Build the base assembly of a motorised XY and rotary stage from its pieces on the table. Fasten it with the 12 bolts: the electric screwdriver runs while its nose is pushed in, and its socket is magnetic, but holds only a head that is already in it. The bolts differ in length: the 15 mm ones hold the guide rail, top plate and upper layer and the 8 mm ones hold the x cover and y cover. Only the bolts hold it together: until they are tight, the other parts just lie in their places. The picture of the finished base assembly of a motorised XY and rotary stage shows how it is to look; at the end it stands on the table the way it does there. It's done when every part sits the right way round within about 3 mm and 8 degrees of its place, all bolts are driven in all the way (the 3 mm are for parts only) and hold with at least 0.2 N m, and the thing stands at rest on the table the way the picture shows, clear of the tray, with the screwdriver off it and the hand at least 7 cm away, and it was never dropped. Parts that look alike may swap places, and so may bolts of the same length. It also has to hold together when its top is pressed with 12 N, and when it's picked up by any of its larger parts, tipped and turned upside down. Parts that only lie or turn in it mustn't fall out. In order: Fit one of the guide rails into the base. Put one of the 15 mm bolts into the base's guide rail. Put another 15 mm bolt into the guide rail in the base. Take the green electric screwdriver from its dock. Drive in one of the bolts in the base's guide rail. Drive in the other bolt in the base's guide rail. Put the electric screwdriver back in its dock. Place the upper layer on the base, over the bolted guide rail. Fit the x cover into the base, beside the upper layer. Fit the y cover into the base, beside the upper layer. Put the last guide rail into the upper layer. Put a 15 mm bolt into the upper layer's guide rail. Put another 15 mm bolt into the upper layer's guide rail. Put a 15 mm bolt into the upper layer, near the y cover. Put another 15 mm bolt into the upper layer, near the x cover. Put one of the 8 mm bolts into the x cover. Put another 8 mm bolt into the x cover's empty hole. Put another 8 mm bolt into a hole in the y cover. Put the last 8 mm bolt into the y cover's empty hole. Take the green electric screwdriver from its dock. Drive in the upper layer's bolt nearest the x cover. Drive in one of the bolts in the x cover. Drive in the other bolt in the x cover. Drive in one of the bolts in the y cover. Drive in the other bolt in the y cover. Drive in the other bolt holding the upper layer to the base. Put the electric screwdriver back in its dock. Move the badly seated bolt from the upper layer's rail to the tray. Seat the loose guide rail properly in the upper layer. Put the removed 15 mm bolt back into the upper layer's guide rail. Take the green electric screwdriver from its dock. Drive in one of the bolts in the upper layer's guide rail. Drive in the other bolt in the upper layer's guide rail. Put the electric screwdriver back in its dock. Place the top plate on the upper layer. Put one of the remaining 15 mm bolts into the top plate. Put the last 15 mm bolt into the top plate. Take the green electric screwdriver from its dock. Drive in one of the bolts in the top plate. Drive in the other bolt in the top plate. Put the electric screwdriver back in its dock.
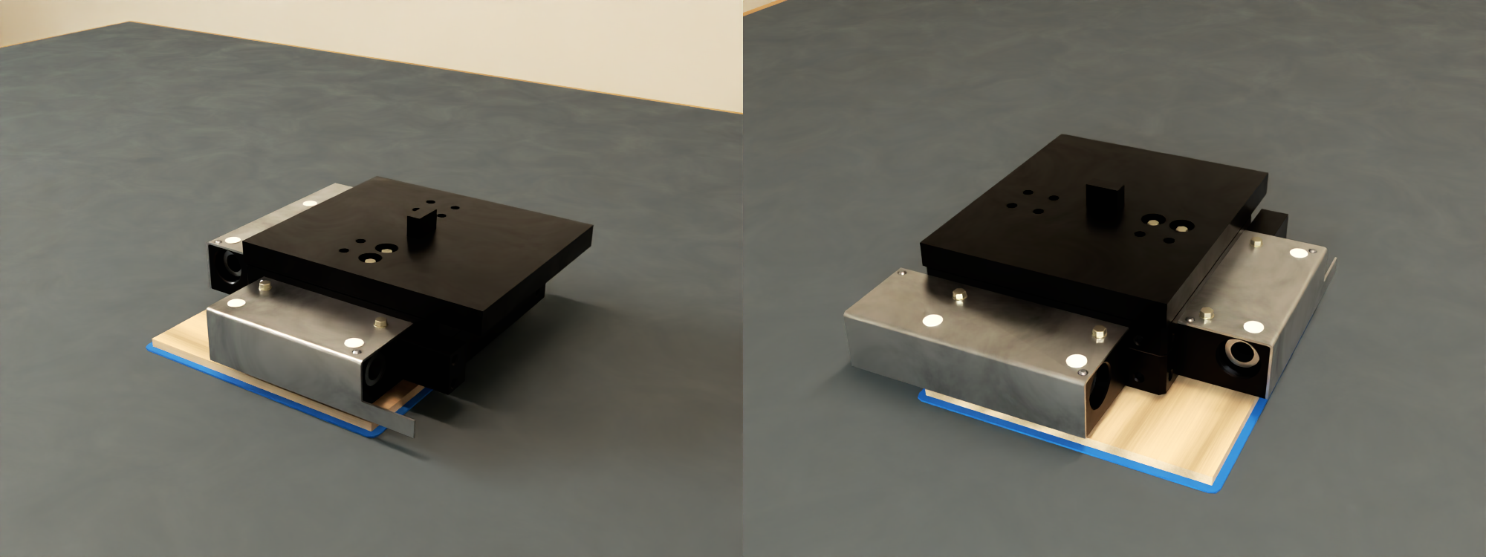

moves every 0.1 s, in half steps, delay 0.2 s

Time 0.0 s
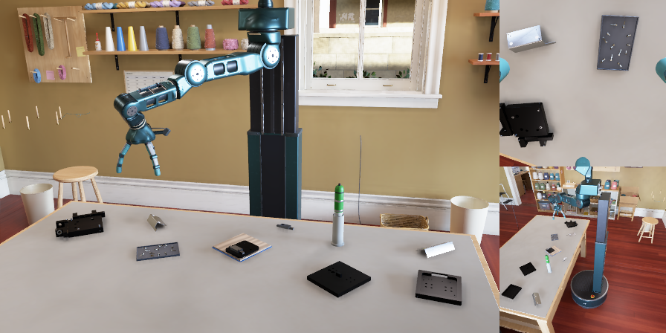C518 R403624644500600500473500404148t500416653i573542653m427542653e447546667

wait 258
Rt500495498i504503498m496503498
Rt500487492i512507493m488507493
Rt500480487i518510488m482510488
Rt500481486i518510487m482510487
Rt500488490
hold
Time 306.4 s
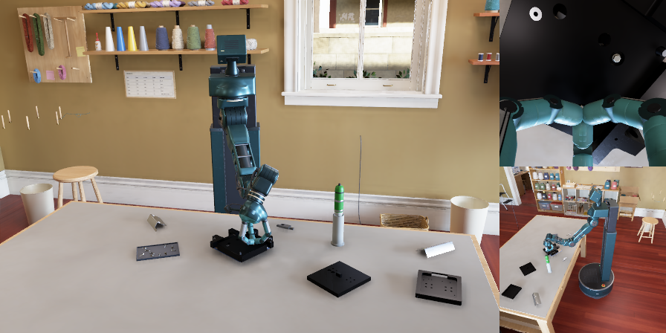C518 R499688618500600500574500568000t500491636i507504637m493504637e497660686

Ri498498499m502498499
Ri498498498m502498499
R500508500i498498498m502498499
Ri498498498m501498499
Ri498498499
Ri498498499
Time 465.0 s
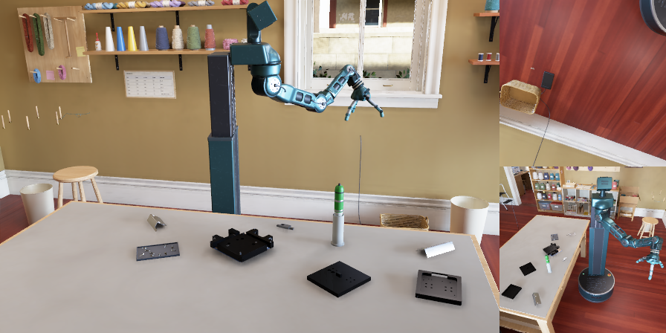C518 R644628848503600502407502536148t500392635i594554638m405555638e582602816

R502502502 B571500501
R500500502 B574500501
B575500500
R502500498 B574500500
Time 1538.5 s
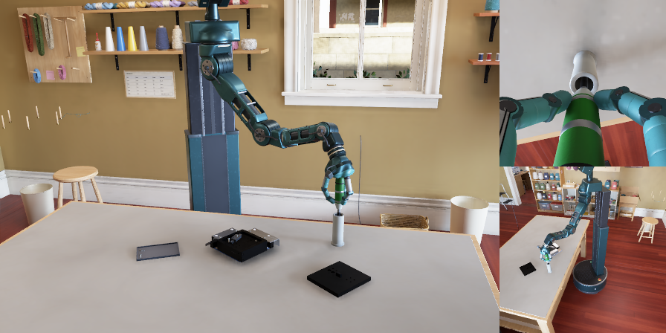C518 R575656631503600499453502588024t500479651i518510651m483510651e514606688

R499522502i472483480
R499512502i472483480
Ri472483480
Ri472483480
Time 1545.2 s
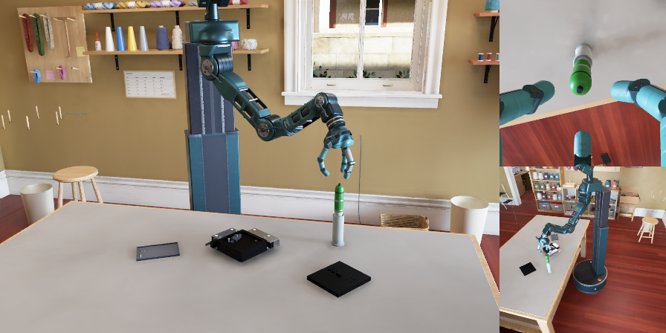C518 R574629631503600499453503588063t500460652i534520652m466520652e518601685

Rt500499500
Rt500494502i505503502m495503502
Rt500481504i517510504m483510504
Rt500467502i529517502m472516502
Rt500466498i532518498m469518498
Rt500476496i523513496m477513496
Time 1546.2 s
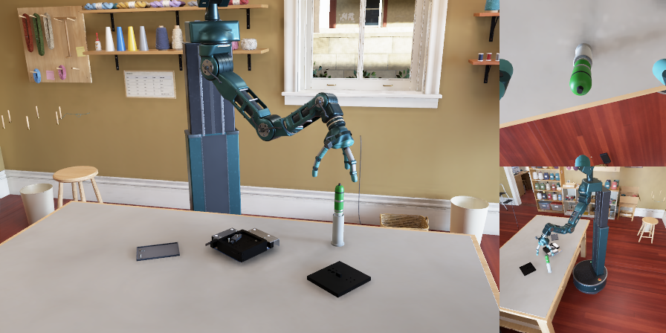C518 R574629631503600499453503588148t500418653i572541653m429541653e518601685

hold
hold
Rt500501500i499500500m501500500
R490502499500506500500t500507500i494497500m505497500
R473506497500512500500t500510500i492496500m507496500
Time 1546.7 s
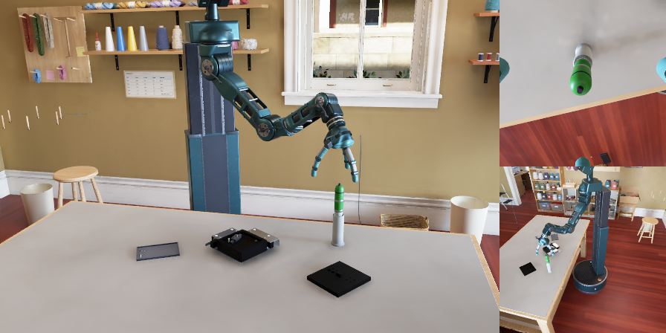C518 R574629631503600499453503588148t500416653i573542652m427542652e518601685

R451514496502522501500t500508502i489494503m510494503
R431518492502530501500t500518503i476486504m524486504
R419522490502534501500t500520503i472484503m528484503
R413524490501538503500t500525500i467481498m534481498
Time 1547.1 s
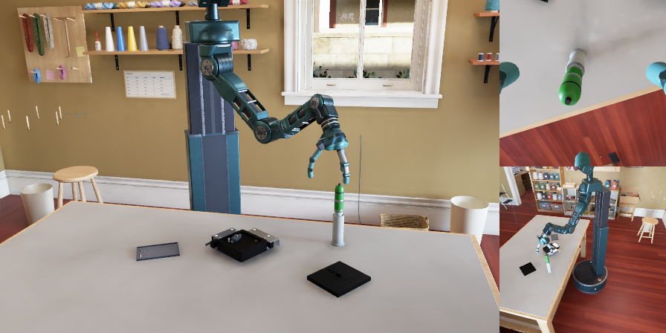C518 R567631631503600499463502593130t500426654i563536654m436537654e515603686

R412528492501540503500t500515498i482489496m519489496
R412530492501538503500t500527492i474485488m526485488
R413532490501538503500t500518494i487492492m513492492
R411532489502538501500t500527491i479488488m521488488
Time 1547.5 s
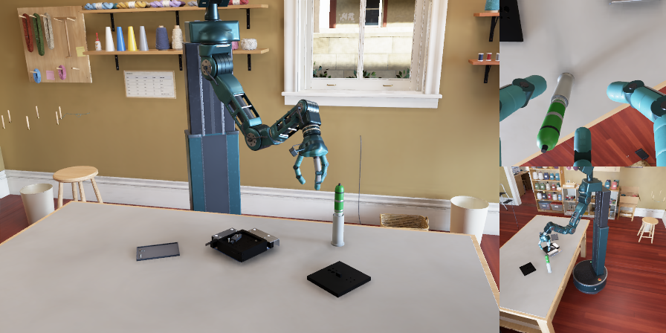C518 R549636629503600499490501599060t500453654i530517653m471517653e507610687

R411534489502540501500t500512495i493496495m507496495
R411536489501540503500t500519485i483490473m517490473
R413540490499538502500t500515477i488493477
R412544492499538502500t500512481i492495484m508495484
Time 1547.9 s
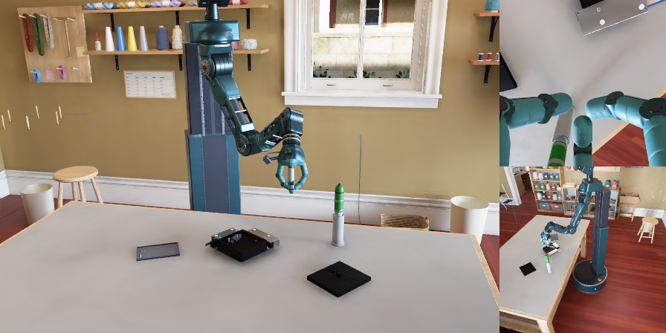C518 R531643626502600499517500598011t500480645i510506641m490505641e498616689

R412546492502538501500t500503492i494497493m506497493
R415546490502538501500t500504499i490494494m509495494
R415550490501540503500t500490508i509505508m491505508
R415556490501540503500
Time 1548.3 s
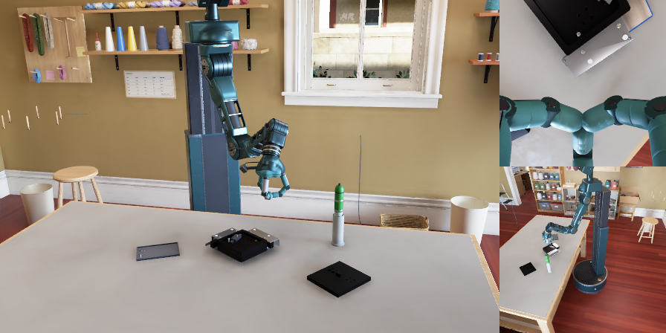C518 R513652624502600500543500590000t500491629i507504628m493504629e489621692

R413560490501538503500
R413558488500538500500
R415558490500538500500
R419556490499536502500
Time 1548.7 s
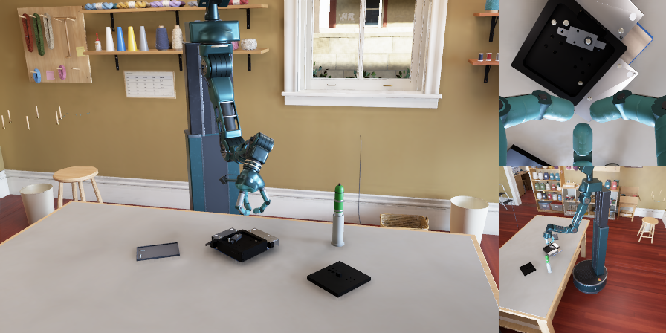C518 R495663622501600500567499575018t500482636i515509636m485508636e482624693

R433552492499530502500
R451548496499522502500
R471542499499512502500
R487540500500506500500
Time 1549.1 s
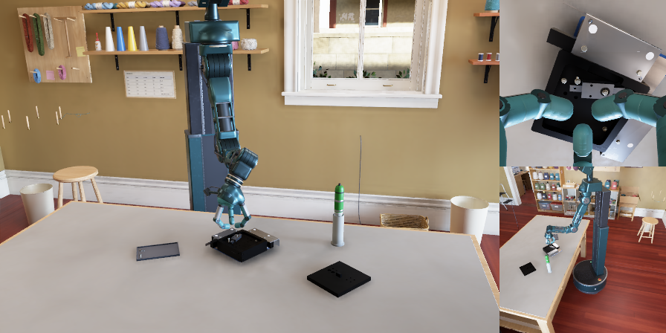C518 R480675620501600500582499557020t500481637i516509636m485509636e476624694

R498528499500502500500
R502514501
hold
R500500500
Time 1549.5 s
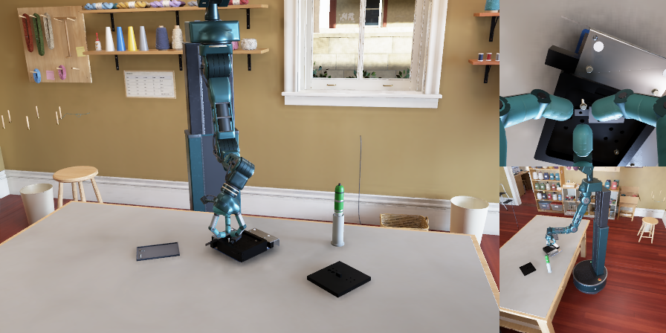C518 R477682620501600501585499553020t500481637i516509636m485509636e475625694

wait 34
R500502500t500501500
R502508501t500503499i497498499m503498499
R502512501t500504498i496498497m504498497
R502516501m504497497
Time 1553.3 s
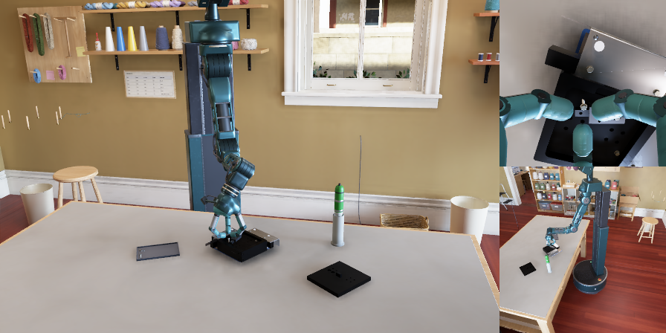C518 R477682620501600500585499553019t500482636i516509636m485509636e475625694

R500514500t500502499i497498499
R500512500
R500508500t500501500m501499500
Rt500502500i499499500m502499500
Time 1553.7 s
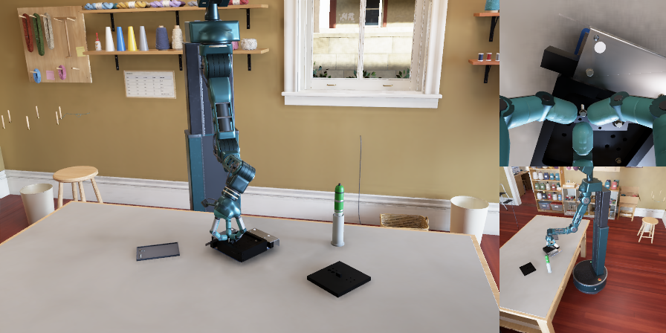C518 R477685620501600500585499553011t500485635i512507634m489506634e475625694

R500500500
Rt500502500i498499500m502499500
hold
Rt500502500m502499500
Ri498499500
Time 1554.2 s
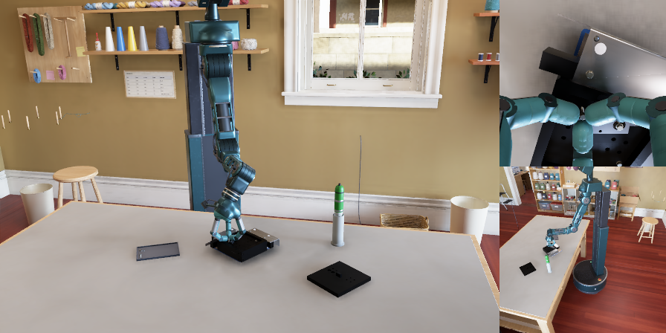C518 R477686620501600500585499553006t500488635i510506634m491505634e475625694

Rt500499502i502501502m497502503
hold
hold
Rt500505500i497498501m503498501
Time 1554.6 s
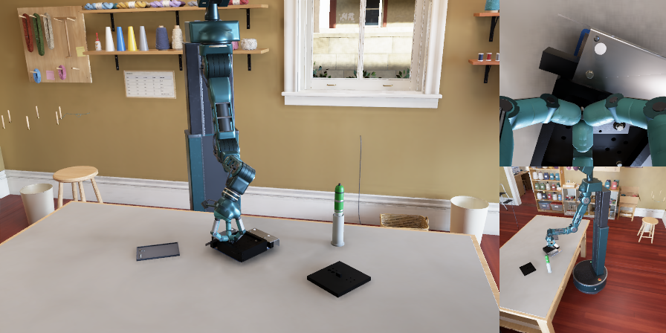C518 R477686620501600500585499553005t500488636i509505635m491505635e475625694

Rt500505500
Rt500505500i496498500m505497500
Rt500500499i499499499m501499499
Rt500502498i497498497m503498497
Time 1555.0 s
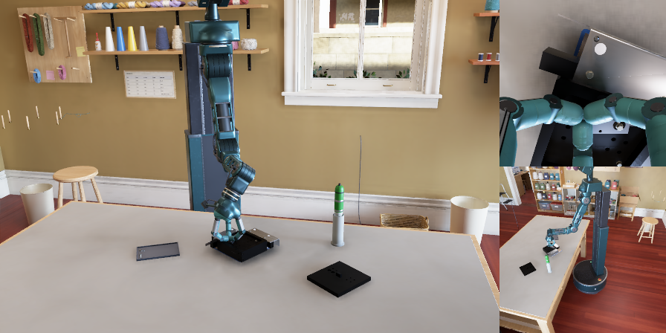C518 R477686620501600500585499553002t500491637i508505637m491505637e475625694

Rt500503497i495497496m505497495
Rt500503498i496498497m504498496
Rm503498498
R500500500
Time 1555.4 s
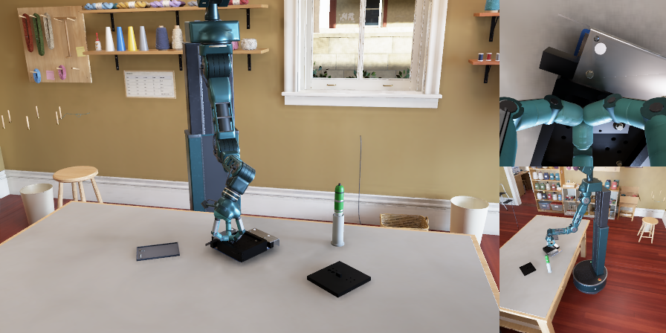C518 R477686620501600500585499553001t500492636i508504636m492504636e475625694

R500496500
R500492500
R500488500
R500484500t500503498m504498497
R500478500i496497496
R500474500t500504498i495497496
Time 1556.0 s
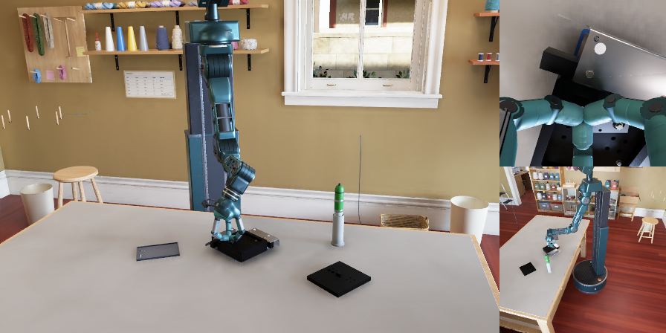C518 R477685621501600501585499553001t500492636i508504637m492504637e475625694

R502472501t500504497m506496494
R501490504t500504498i495497497m506497496
R501502498500500500500
hold
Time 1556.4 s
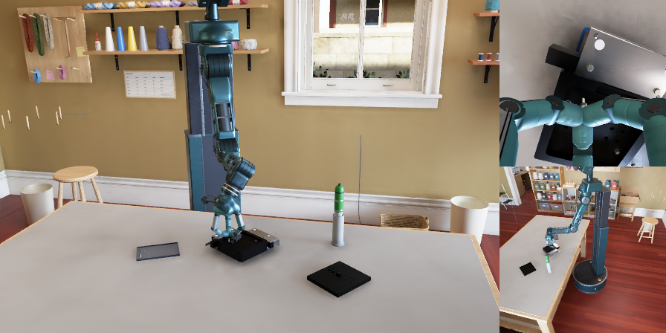C518 R477681620501600500585500553000t500493636i506504635m493504637e475625694

hold
hold
hold
hold
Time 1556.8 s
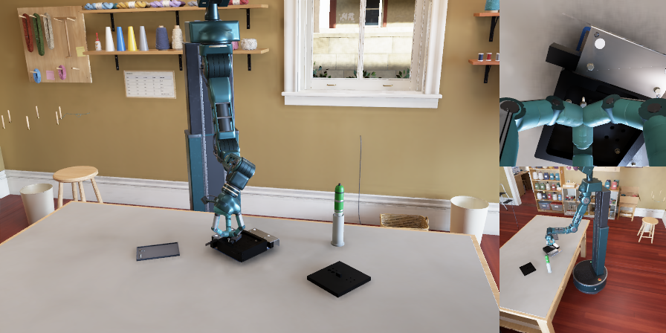C518 R477681620501600500585500553000t500493636i506504636m493504637e475625694

R499500502
R499498502
R499496504502500501500
hold
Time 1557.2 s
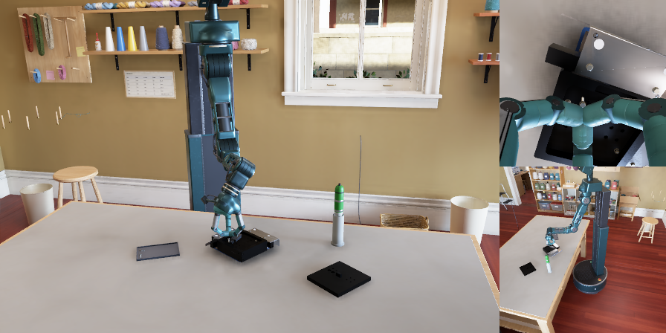C518 R477681620501600500585500553000t500493636i506504636m493504637e475625694

hold
hold
hold
hold
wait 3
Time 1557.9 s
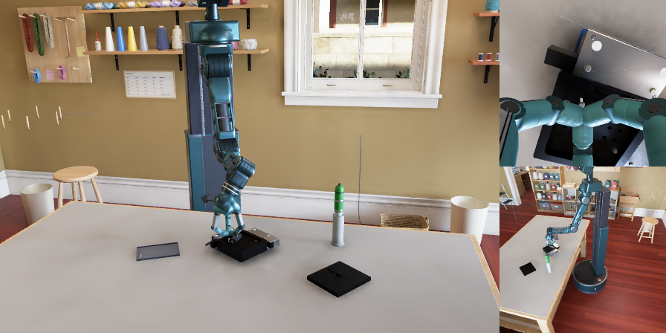C518 R477681621500600501585499553000t500493636i506504636m493504637e475625694

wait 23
R500502500t500501499i498499498m503498497
Rt500499500i501500500m500500499
R500504500t500491501i507504501m494504500
Rt500489501i509505501m492505500
R500502500
Rt500496500
